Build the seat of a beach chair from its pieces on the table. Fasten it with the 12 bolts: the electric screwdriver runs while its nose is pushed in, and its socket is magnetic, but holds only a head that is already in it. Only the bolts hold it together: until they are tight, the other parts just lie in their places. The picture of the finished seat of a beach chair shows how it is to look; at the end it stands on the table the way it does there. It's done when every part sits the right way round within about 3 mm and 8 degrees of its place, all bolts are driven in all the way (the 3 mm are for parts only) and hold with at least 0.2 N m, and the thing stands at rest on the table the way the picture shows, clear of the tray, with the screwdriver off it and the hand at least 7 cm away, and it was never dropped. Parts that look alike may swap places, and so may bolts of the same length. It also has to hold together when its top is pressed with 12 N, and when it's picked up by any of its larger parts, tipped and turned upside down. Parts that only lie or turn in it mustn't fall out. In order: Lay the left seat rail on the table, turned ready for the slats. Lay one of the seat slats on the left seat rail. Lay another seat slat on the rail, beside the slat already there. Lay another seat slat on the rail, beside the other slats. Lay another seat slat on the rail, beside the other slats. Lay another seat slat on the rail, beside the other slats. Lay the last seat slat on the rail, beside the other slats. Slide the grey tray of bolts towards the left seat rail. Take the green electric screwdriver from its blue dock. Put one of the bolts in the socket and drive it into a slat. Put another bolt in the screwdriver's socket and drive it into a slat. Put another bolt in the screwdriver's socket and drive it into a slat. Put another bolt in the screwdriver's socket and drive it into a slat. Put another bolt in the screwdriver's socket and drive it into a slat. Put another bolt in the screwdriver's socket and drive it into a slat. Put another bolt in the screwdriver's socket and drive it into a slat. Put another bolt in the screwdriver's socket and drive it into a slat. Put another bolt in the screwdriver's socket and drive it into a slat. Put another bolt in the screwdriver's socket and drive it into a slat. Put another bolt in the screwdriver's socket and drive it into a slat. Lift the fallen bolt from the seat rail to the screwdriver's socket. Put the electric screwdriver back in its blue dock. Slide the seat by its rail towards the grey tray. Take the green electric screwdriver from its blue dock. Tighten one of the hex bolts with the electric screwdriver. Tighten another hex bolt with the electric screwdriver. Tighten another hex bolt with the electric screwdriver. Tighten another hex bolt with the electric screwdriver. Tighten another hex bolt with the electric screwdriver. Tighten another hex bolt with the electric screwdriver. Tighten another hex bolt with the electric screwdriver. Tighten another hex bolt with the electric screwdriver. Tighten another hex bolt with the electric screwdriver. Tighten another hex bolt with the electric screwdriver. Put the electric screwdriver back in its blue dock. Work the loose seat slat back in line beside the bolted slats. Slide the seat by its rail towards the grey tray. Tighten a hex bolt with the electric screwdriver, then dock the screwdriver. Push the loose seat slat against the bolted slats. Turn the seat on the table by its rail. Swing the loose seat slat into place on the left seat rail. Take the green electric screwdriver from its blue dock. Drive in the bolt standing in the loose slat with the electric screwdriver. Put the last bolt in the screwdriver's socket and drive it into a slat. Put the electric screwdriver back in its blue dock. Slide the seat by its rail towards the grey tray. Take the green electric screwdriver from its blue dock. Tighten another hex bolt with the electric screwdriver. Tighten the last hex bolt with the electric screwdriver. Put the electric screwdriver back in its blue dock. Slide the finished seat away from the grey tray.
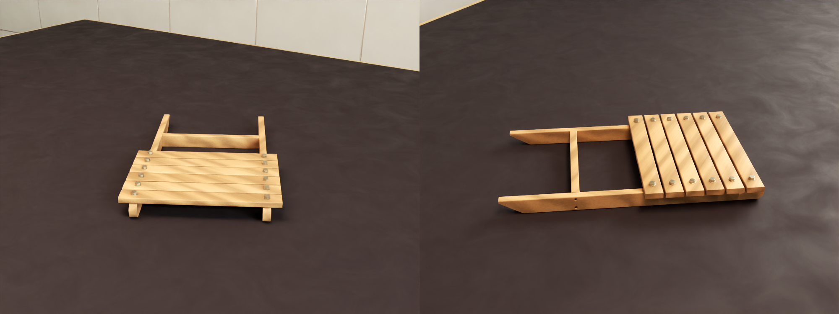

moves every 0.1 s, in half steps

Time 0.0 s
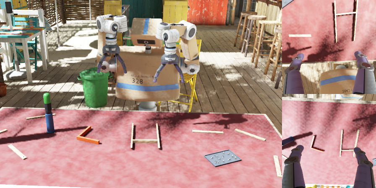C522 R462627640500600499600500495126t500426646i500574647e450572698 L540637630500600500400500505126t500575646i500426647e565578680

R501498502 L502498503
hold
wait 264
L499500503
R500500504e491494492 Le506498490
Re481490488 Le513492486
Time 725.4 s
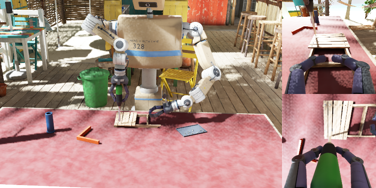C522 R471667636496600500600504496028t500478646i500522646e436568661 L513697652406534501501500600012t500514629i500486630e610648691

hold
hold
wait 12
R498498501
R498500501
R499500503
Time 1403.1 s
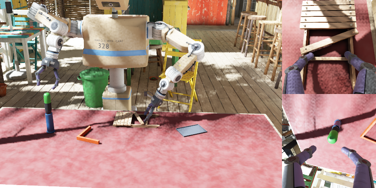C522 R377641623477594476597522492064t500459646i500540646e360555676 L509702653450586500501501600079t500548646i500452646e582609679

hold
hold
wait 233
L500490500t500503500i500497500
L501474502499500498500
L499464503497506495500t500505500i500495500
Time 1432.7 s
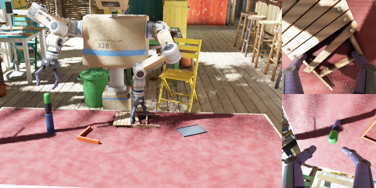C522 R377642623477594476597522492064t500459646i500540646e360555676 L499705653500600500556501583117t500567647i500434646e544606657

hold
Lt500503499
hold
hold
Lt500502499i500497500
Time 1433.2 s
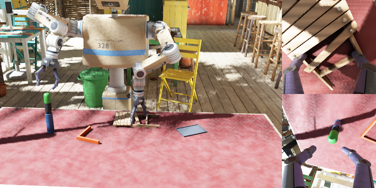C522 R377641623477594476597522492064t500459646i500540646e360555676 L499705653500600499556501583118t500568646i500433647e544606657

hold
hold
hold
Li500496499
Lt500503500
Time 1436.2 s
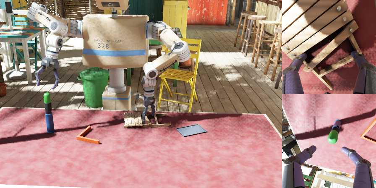C522 R376641623477594476597522492064t500459646i500540646e360555676 L514705653499600500544500590115t500566647i500434647e559604661

L549500501499482498500i500498500
L548500502499482498500i500497500
L548498502500482500500
L548498500500480500500e531490517
L548498500502480499500
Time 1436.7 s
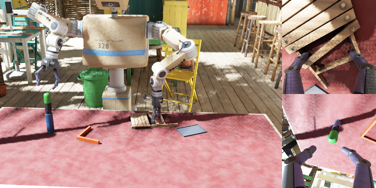C522 R377641623477594476597522492064t500459646i500540646e360555676 L526705653499600499529501596109t500563647i500438648e569603666

L549500497501484497500
L546502496499486498500
L545502495500490500500t500506499i500493498
L543502494500492500500
L540502493499494498500i500491498
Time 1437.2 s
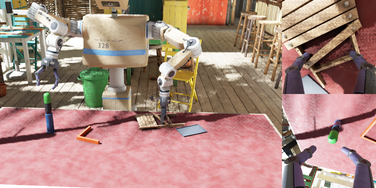C522 R377642623477594476597522492064t500459646i500540646e360555676 L537705652499600500518501598106t500563647i500440648e576601671

L537500492499496498500t500506498
L529502490
L522502485500498500500
L514504485
L513502486
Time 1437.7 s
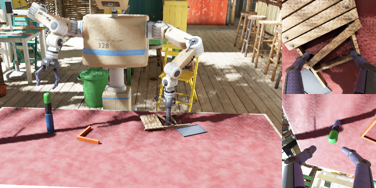C522 R377641623477594476597522492064t500459646i500540646e360555676 L543704649499600500517500599108t500565647i500440649e578600673

L509502488
L509502488
L508502491i500488497
Lt500501500i500488497
Li500490497
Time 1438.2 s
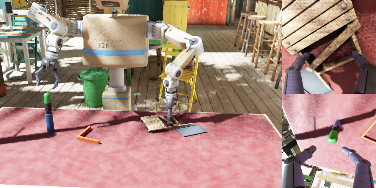C522 R377642623477594476597522492064t500459646i500540646e360555676 L544704646499600499516501599112t500568646i500439648e578600673

Li500490497
hold
hold
hold
hold
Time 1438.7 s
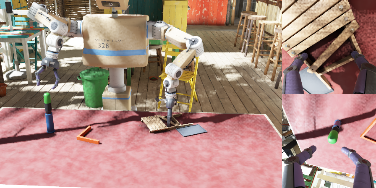C522 R377641623477594476597522492064t500459646i500540646e360555676 L544705646499600499517501599114t500567646i500436647e578600672

Li500495499
Lt500496500i500502500
Lt500495500i500504500
hold
Lt500497500i500503500
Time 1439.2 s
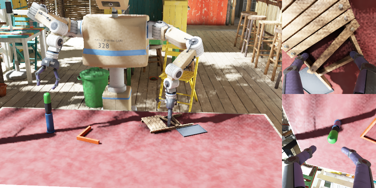C522 R377641623477594476597522492064t500459646i500540646e360555676 L544705646500600499516501599107t500562646i500438647e578600672

Li500504500
Lt500498500
Lt500501500i500499500
Lt500493501i500512501
L498484501t500483501i500526500
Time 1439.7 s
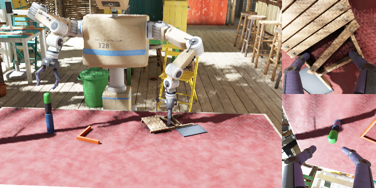C522 R377641623477594476597522492064t500459646i500540646e360555676 L544705646500600499516501599101t500560647i500442647e578600672

L499458503t500478501i500533499
L499438503t500505499i500491499
L499426503e509456499
L498434501
L498448501
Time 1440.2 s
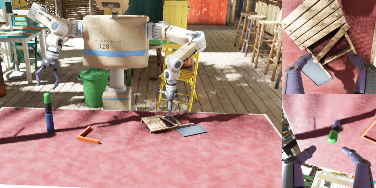C522 R377642623477594476597522492064t500459646i500540646e360556676 L544693646499600499516501599091t500556647i500448648e581592674

L498466501502500499500
L499484503
hold
hold
hold
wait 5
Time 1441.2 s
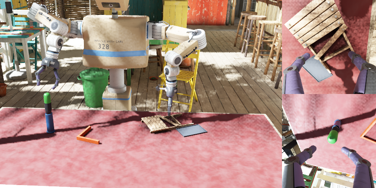C522 R377641623477594476597522492064t500459646i500540646e360556676 L544687646500600500516500599100t500558646i500442647e582590674

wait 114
R499498503501502497500t500499500i500502500 L497492502
R498498501502510492500 L485478502500502500500
R496498500505520485500t500497500i500503500 L467464503500506500500
R495502499509534479500 L441456502500518500500
R493506500513544474500 L425458502500528500500
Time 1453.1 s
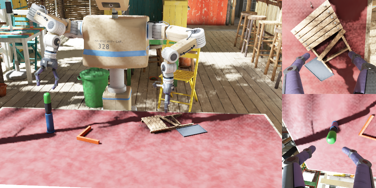C522 R377642623483597483597513479069t500457646i500542646e358557676 L538681646500600499522501598100t500558646i500442647e579587671

R493508500516548472500 L416464502500534500500
R494508501517544474500 L420470502500534500500e436470456
R498506501514536480500e515512487 L432476502500528500500e438464464
R500504500509526488500 L444478503500522500500
L461486504502514499500
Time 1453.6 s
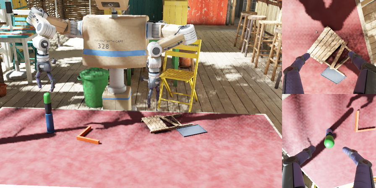C522 R376645623499600499585500447070t500456646i500543646e359562674 L519675646500600500547500588100t500558646i500442647e564581662

R502494503502504499500 L470482501500508500500
R500498504 L486492504
hold
hold
hold
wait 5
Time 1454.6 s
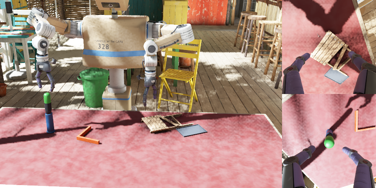C522 R376645623500600500584500446070t500456646i500543646e360562673 L515673646500600500550500587100t500558646i500442647e561580660

R500502504
R502524503
R502550503
R502572503e499538487
R500580504t500505500i500496500
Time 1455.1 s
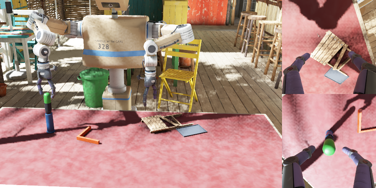C522 R376657623499600500584501446070t500456646i500543646e359567672 L515673646500600500550500587100t500558646i500442647e561580660

R500580504t500506500i500491500
R501570502t500513499i500481498
R501552502t500519496i500471494
R502538503t500524494i500468490
R502518503t500496501i500508502
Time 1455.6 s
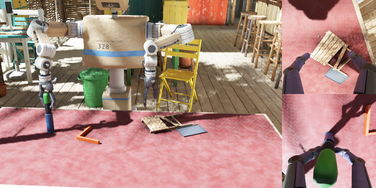C522 R376671623500600500584500446030t500474644i500520643e359577669 L515673646500600500550500587100t500558646i500442647e561580660

Rt500490503i500516505
R498506504t500489503i500519505
Rt500495501i500509501
Rt500499500i500501500
Rt500501499i500497499
